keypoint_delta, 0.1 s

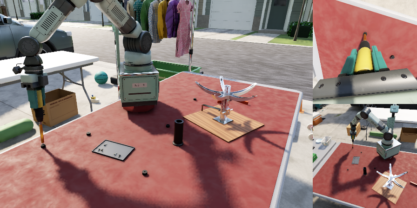R -470 361 825, -1 99 -15, 15 15 98, 34. Camera 548, 0 40 92, 100 -1 0

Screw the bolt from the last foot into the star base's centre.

R502486502505505533495495467
